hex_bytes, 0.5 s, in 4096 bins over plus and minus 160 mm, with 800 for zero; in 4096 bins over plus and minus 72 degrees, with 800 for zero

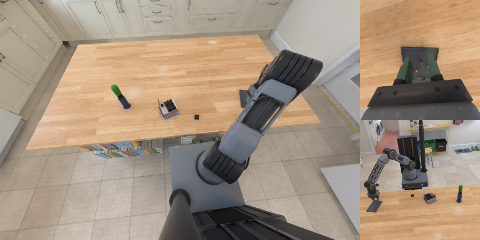R 447 604 456, 0 99 -15, -100 -1 -5, 34. Base. Camera 654, 0 88 47, 100 0 0

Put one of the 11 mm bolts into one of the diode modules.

7EA7FF8DF8147F47DEDE3800800800
